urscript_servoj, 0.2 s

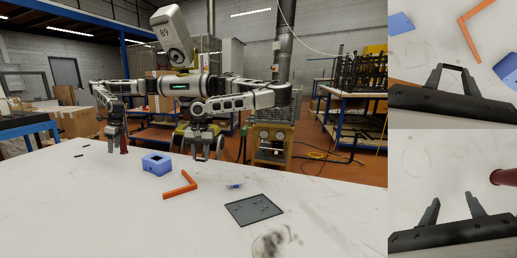R joints 96 54 -111 124 -106 84 -43, 371 -242 87, 9 -20 -98, -91 -42 0, 56. L joints 80 60 -93 128 -96 84 76, 319 203 89, -8 -3 -100, 13 -99 2, 42. Torso joints 367. Base. Camera 934 491 406, -86 -44 -28, -44 90 -5
servoj([1.6680, 0.9484, -1.9438, 2.1598, -1.8433, 1.4584, -0.7513]) # right
rq_move(126) # right
servoj([1.3984, 1.0405, -1.6219, 2.2340, -1.6777, 1.4685, 1.3313]) # left
rq_move(158) # left
set_torso([0.367])
set_base([0.000, 0.000, 0.0000])

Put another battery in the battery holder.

servoj([1.6798, 1.0457, -1.9812, 2.0928, -1.8489, 1.4738, -0.7129]) # right
servoj([1.4019, 0.8432, -1.6119, 2.1871, -1.6933, 1.4906, 1.4034]) # left
rq_move(182) # left
set_torso([0.368])
